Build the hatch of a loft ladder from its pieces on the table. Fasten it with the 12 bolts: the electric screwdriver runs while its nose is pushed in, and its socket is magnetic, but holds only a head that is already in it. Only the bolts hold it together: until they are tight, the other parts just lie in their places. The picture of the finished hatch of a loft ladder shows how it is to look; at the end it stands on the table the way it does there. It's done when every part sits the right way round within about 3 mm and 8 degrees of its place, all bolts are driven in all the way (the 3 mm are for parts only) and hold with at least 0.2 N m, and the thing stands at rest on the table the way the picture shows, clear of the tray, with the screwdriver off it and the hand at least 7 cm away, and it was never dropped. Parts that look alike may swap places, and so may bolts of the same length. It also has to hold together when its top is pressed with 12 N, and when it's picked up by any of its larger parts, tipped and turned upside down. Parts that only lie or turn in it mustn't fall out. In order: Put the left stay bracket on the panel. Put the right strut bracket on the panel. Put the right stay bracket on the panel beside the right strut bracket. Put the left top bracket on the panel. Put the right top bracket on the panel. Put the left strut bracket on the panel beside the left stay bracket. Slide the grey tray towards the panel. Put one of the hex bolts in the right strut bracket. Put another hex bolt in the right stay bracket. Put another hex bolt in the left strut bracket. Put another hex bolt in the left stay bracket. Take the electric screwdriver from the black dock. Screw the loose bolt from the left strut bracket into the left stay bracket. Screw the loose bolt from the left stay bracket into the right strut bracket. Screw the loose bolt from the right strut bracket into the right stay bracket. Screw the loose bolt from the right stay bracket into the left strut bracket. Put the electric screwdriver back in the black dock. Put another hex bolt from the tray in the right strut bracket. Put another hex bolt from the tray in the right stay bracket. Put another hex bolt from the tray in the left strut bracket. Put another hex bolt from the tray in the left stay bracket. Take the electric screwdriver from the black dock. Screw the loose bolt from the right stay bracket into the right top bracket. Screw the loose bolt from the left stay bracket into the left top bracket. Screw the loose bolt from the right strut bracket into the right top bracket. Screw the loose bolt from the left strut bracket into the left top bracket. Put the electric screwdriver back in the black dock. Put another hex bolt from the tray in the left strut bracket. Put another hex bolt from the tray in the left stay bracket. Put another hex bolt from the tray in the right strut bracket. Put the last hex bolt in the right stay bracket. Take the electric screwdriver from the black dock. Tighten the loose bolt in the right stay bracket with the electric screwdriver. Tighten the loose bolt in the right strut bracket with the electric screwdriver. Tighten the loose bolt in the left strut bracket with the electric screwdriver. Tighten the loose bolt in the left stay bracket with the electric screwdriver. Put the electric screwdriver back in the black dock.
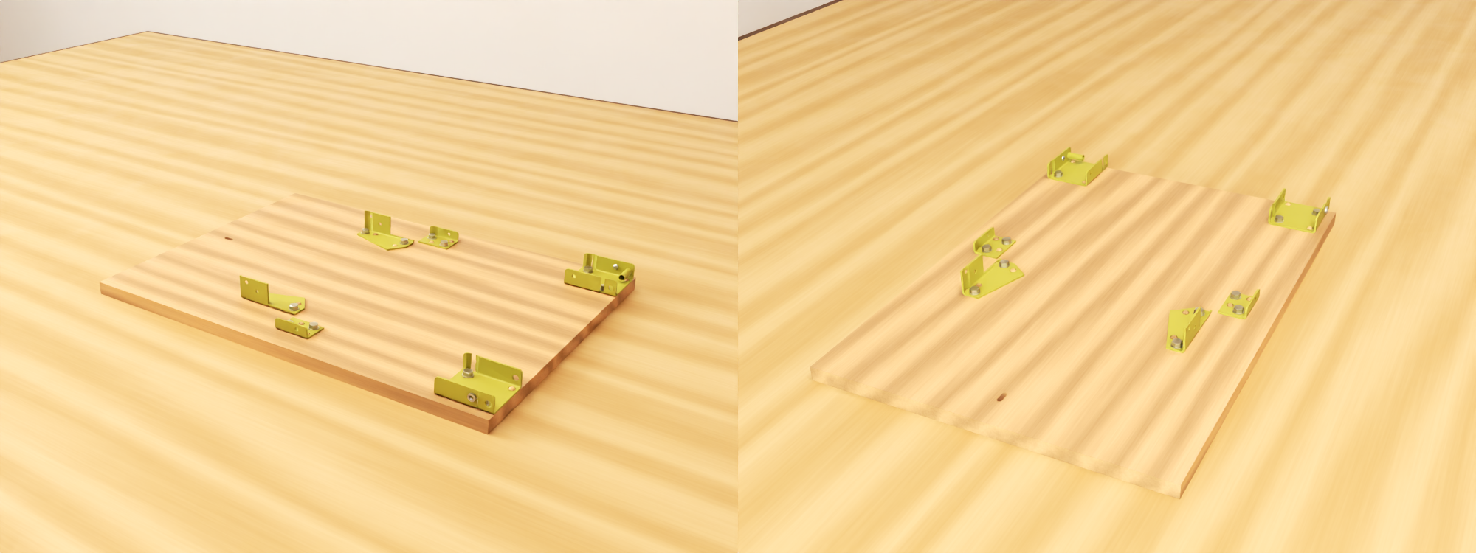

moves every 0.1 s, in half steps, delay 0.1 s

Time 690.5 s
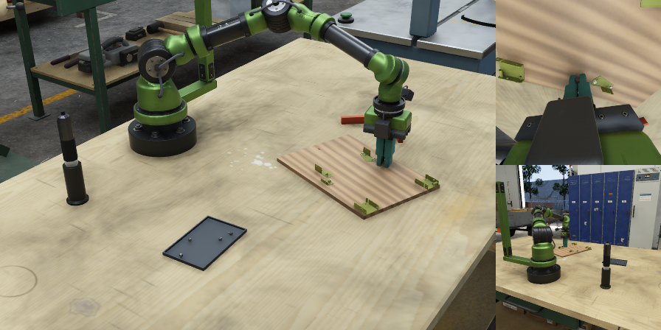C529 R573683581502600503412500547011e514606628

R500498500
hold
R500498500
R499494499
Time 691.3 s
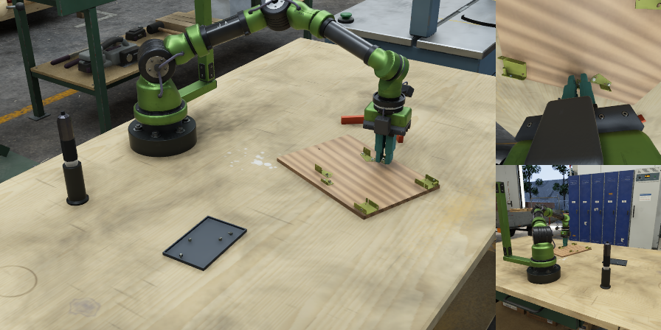C529 R573680581502600503412500547011e513604628

R461438469494508503500
R448434462493510504500
R436444457493512504500
R429460456492512506500
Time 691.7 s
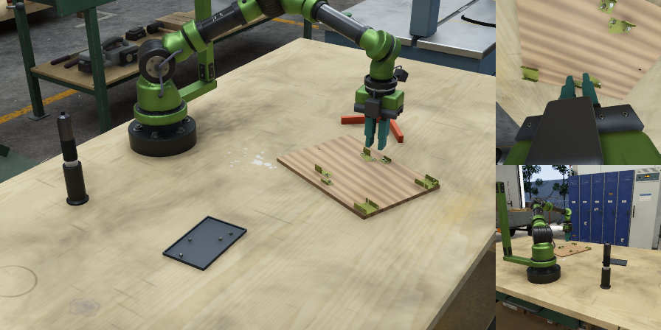C529 R564667575500600499415500552025e510596629

R421478456493514507500e483476512
R415490456493514507500
R414494455490514507500
R414494455490514507500
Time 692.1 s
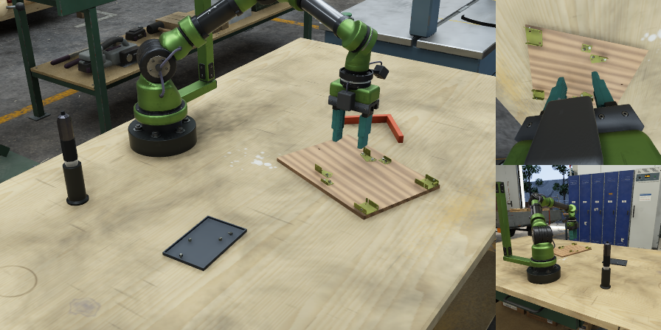C529 R547661565495600494420500560050e505589631

R412494462492516509500
R411494466492516509500
R413492467492514509500
R413494465492514509500e496494502
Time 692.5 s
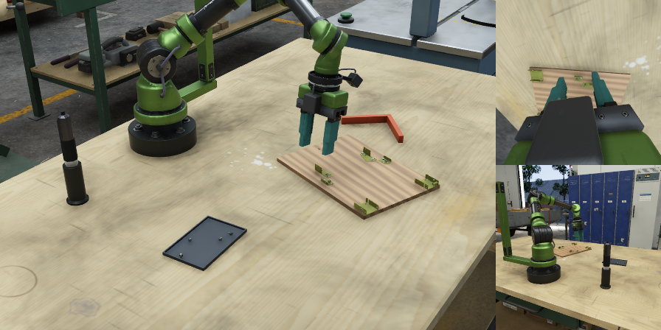C529 R528660557489599488428500569050e502585632

R417496457493514507500
R423496447495512509500
R430496440495512509500
R436496434495510506500
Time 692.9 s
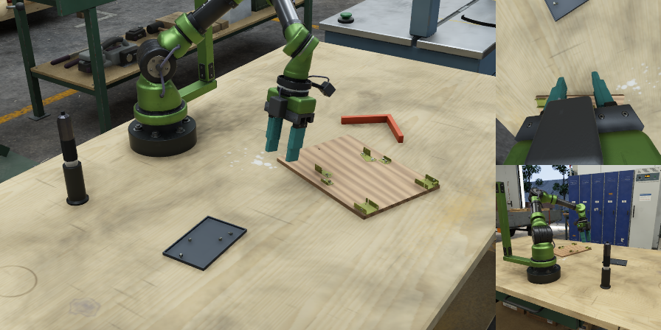C529 R510659547482597485435500576050e502584629

R433496431495510506500
R431496433496510507500e508512447
R433496437496510507500
R430496446495510506500
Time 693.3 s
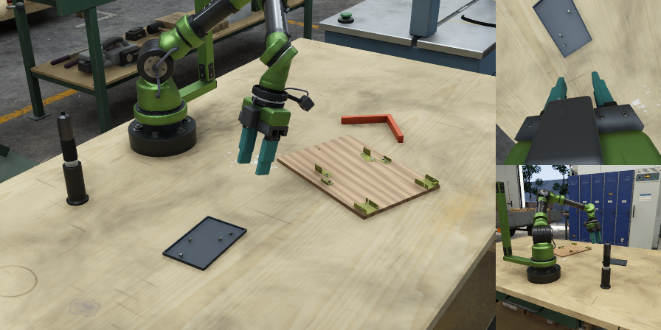C529 R495658532476596483441499581050e503585618

R421496464493512507500
R413496484495514509500
R409496497493514510500
R407496506493514510500
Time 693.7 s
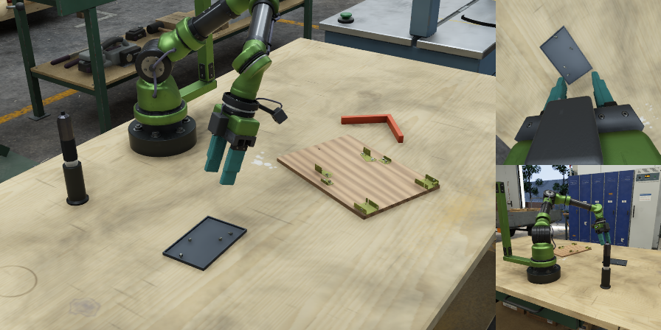C529 R478657524469594482449499586050e503586610

R406496516495516511500
R407498523495516511500e504506498
R409500527495516511500
R410500531496516513500
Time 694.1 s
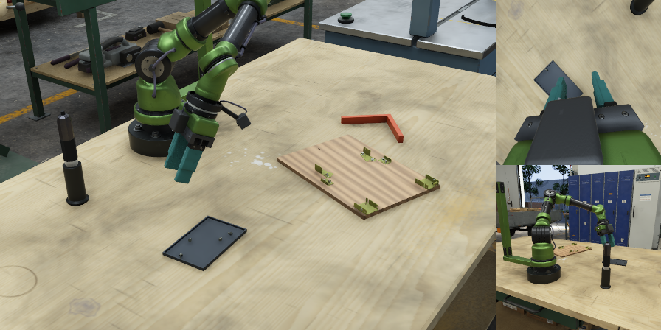C529 R457656527460590482460500592050e502585610

R412498535496516513500
R415496541496518513500
R418498549496518513500
R423500556496518513500
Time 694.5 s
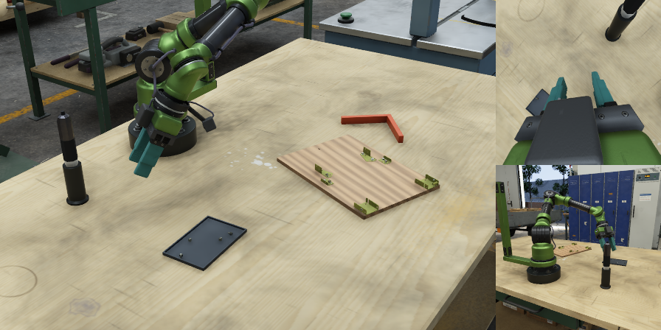C529 R438656535450585485472500596050e503586609

R428500562498518514500
R435502560498518514500
R448500555499516513500
R460498545499512510500
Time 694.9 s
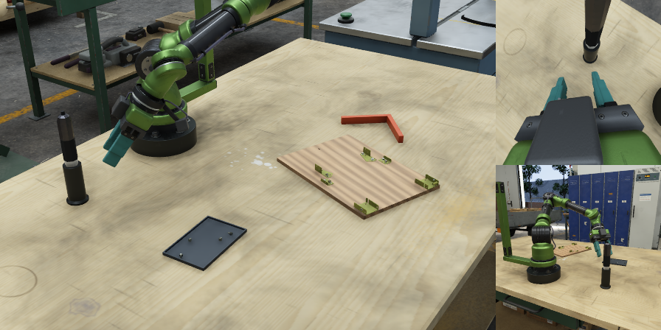C529 R422656548440580491485500599050e505589610

R478500526500508506500
R490500510
hold
hold
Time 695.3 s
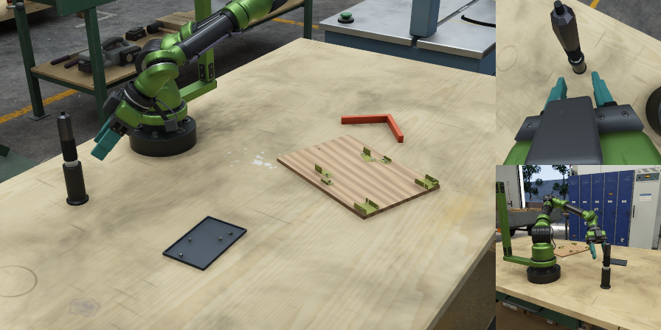C529 R416656554436577494491500600050e507591610

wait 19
R497500500
R490500499
R481502496
R472506495500498500500
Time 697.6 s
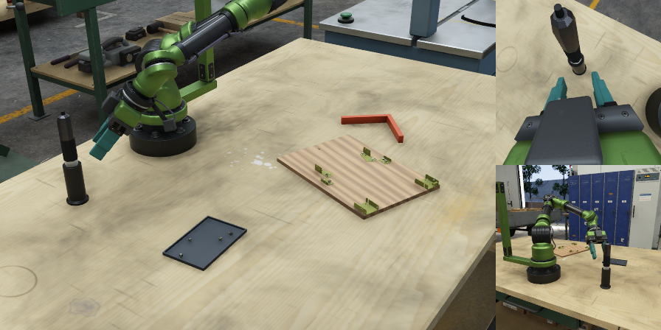C529 R415656554436577495491500600050e506591609

R464506494
R466506495500498500500
R469504495
R473502497
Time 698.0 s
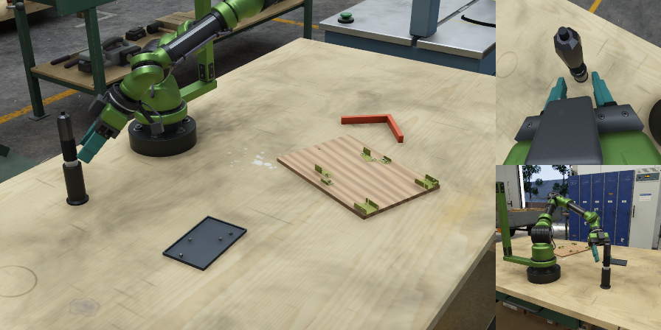C529 R408658553436577494490499599050e502588603

R479500496
R483500498
R487500499
R493502499
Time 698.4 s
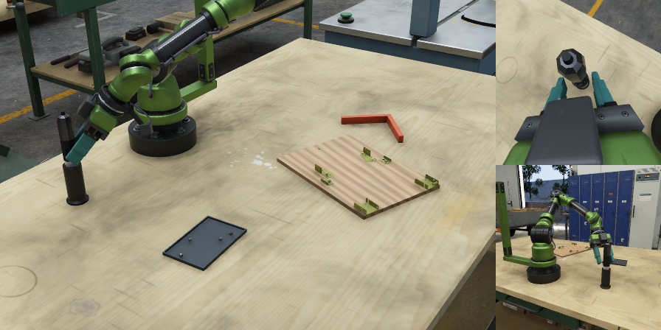C529 R403658553436577494490499599050e499585598

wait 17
R500500500500500500460
R500500500500500500460
R500500500500500500460
hold
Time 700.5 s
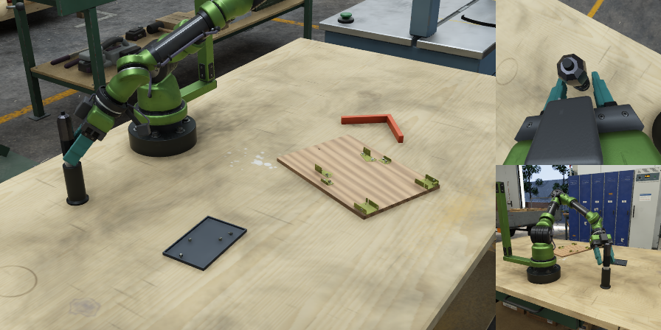C529 R402658552436577494490500599050e498585597

hold
R500500500500500500462
hold
hold
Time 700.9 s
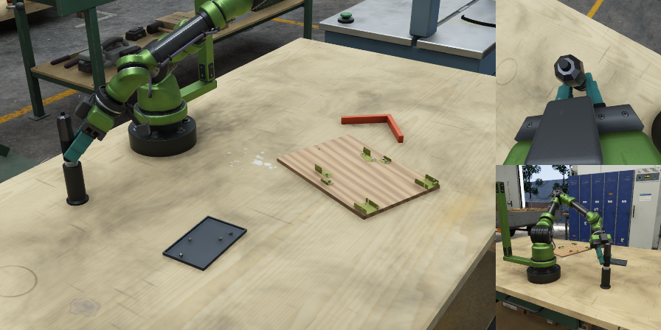C529 R402658553436577494490499599028e498585597

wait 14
R500498497
R500496497
R500488500
R500476500
R501464501
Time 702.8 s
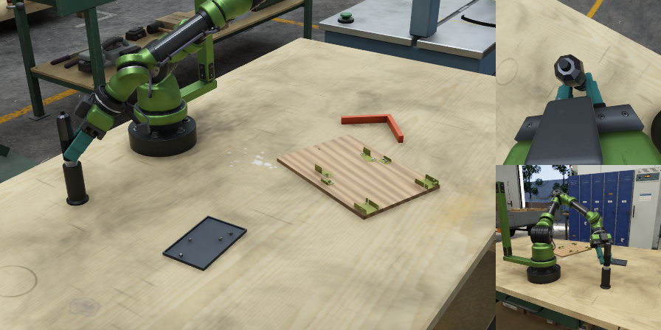C529 R402657553436577494490500599028e498584598

R503450500
R503446500
R500446500
R499444499
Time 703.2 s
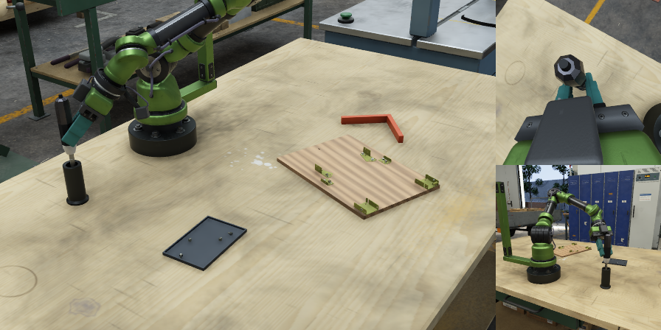C529 R403647553437577494490500599028e499583603

R500444500
R500448500499500501500
R497458500
R499472499
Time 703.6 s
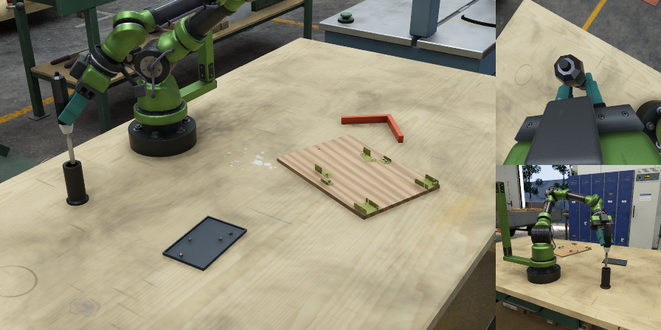C529 R402636553436577493489500599028e498581606

R499484499
hold
R500498500
hold
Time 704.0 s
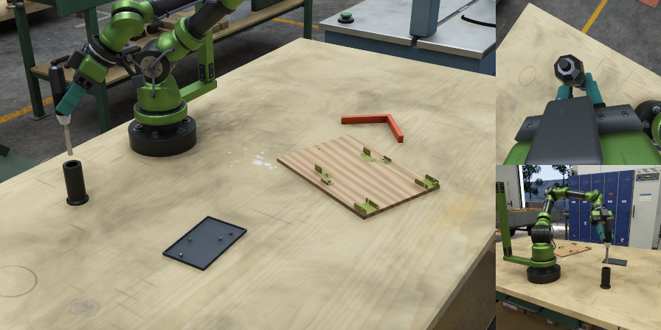C529 R402632553436577493490500599028e498581607

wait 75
R501498499
R511494491501498501500
R525492482504494501500
R544492467507490501500
R562498457508486500500
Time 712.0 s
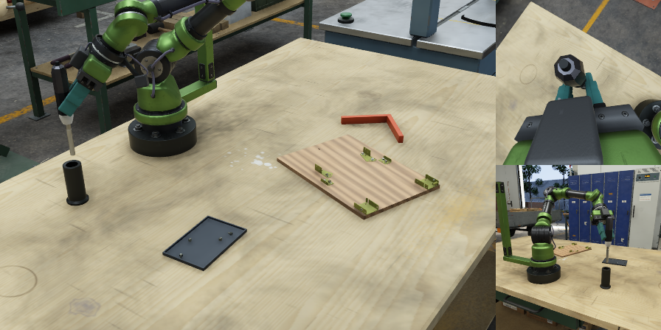C529 R405631551436577493488499599028e499582607

R575514452508484500500
R578532455506484500500
R577546459504484501500
R575552464503484500500
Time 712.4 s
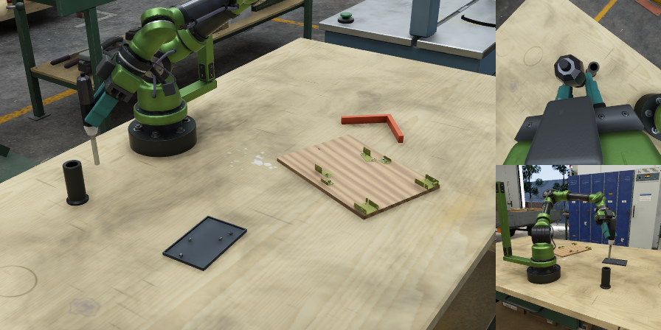C529 R420634541437577491477493597028e502585609

R581548469503482497500
R586542476503482497500e521528522
R591536481501484499500
R596528486500482500500
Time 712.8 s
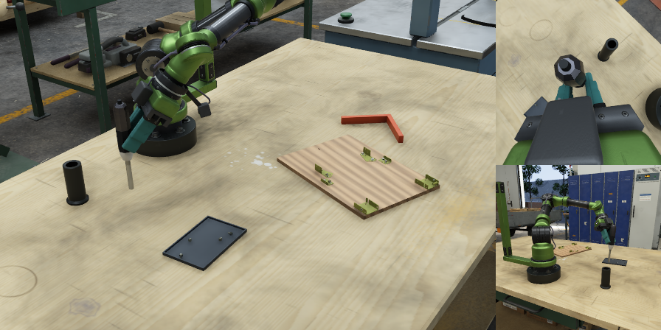C529 R438645534439578484464490593028e507591613

R597522493500482497500
R596516497498482496500
R593508500497482494500
R593502503497482494500
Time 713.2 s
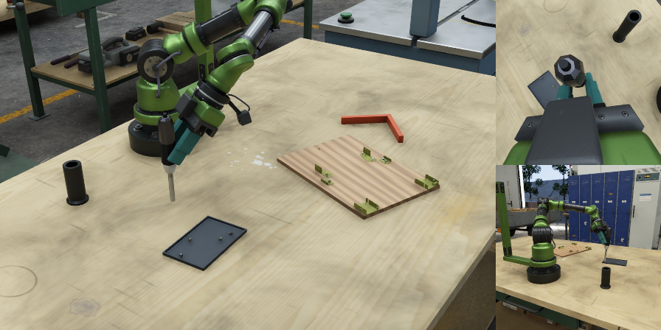C529 R459650532443578476452492587028e510596621

R592500507497484494500
R588502514497484494500
R588504520498484493500
R591504525497484492500
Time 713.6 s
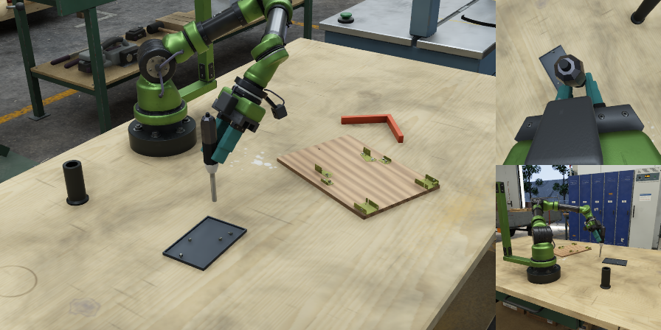C529 R479651534450580467441496580028e510597630

R591502528497484492500
R590500530497484492500
R585500535495486490500
R578502540495488490500
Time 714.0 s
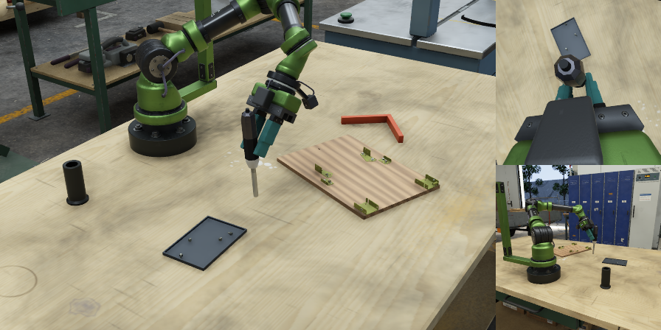C529 R499652540459582460431501573028e509598639

R561500535497490492500e498520537
R545500528500492494500e517570532
R538500524500494494500e533622526
R543500524498492493500e527630518
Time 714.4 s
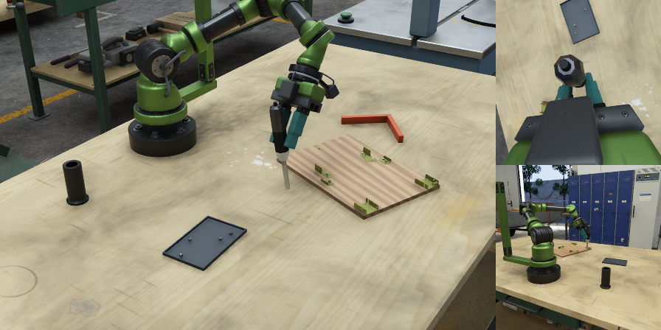C529 R513652547468584456426507567028e509605648

R556502534497490492500e515624511
R566504543498488490500e506614505
R561504543498488490500e499592501
R548504534500492492500e496564499
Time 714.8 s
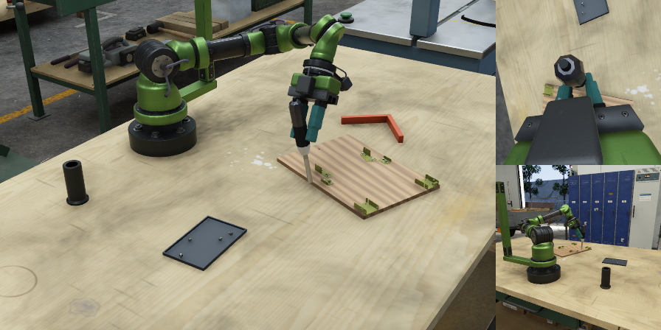C529 R525653555477585452422513561028e513632651

R529502522500496494500e498538496
R512500508
R504500501
R500500500500500500500
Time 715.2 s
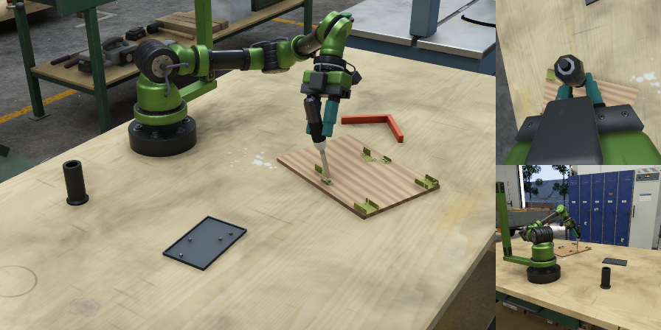C529 R532653560483585451420517558028e512642650

hold
hold
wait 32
R501500501
R501504501
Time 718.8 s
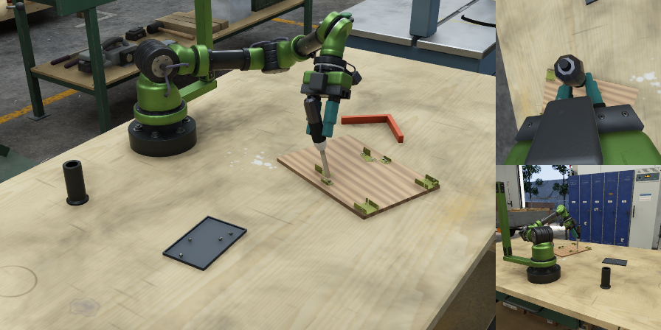C529 R532654560483585451420517558028e512642650

R503506503
R504508501
R504506501
R501504499
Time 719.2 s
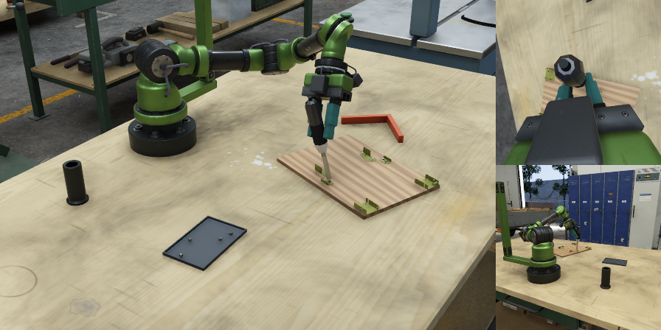C529 R533655561483585451420517558028e512643650

R500504500
R500504500
hold
hold
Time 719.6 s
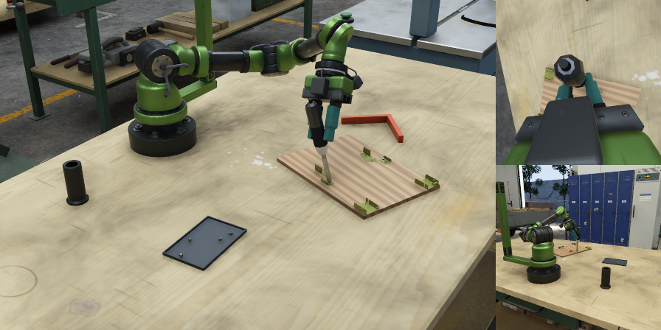C529 R533656561483585451420517558028e512644650

R500500500
hold
R497500500
hold
hold
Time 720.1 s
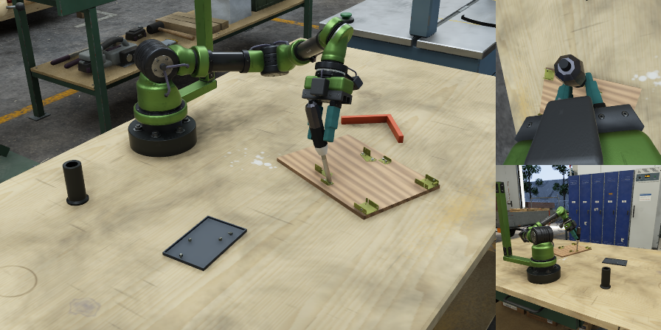C529 R533657561483585451420517558028e512644650

hold
hold
hold
hold
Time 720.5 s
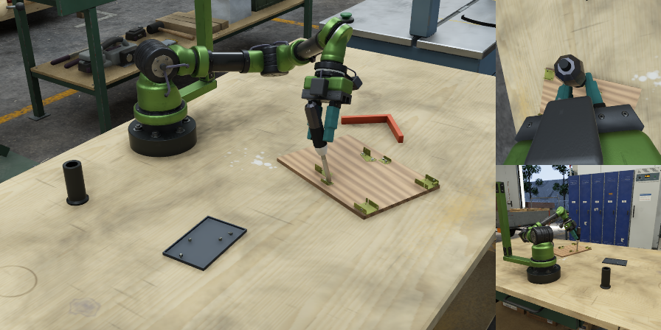C529 R533657561483585451420517558028e512644651

hold
hold
hold
hold
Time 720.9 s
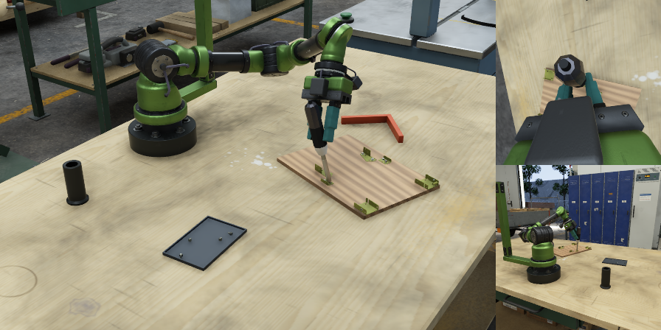C529 R533657561483585451420517558028e512644651

R501498499
hold
R501500499
R500502500
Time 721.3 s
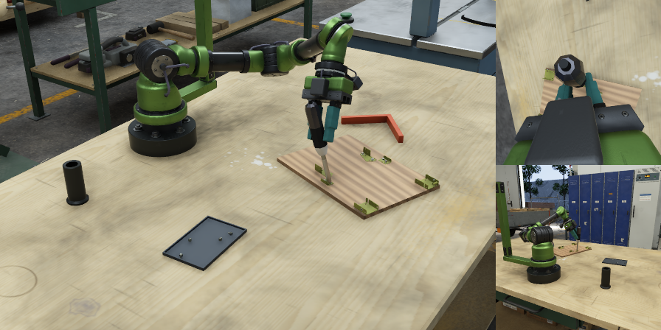C529 R533657560482585451420517558028e512644650

R499504501
hold
R497504500
hold
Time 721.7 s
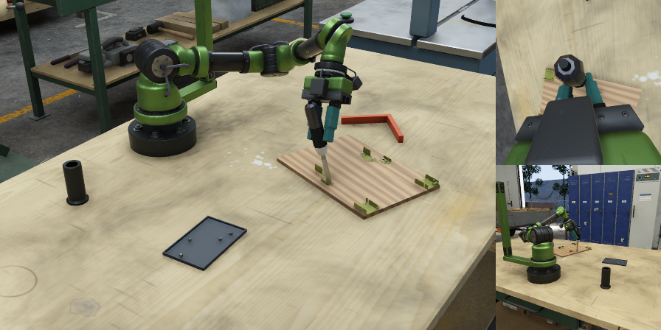C529 R533657560483585450420518558028e512644651

hold
hold
hold
hold
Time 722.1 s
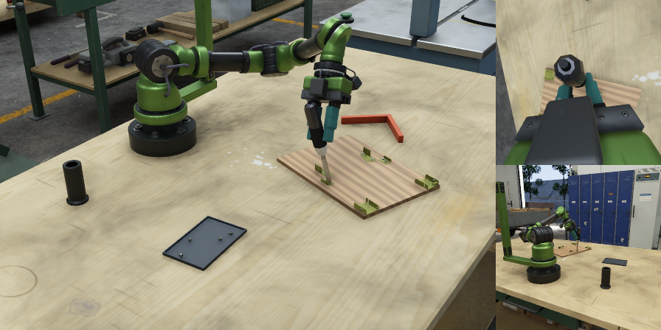C529 R533657560483585450420518558028e512644651

hold
hold
hold
hold
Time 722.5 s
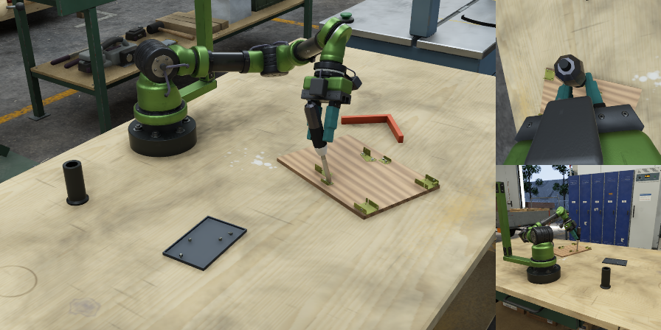C529 R533657560483585450420518558028e512644651

hold
hold
hold
hold
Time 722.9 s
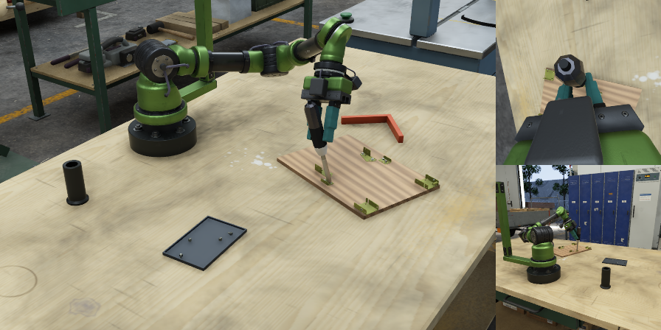C529 R533657560483585450420518558028e512644651

hold
hold
R497502500
hold
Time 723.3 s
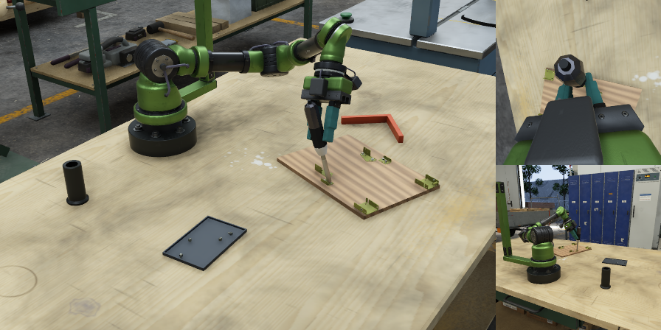C529 R533657560483585450420518558028e512644651

R497502497
hold
hold
hold
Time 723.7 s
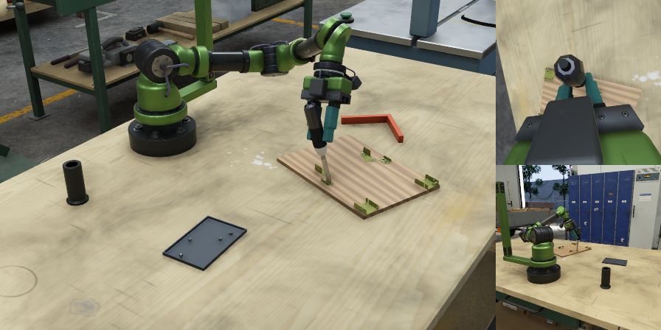C529 R533657560484586451420518558028e512644651

hold
hold
hold
hold
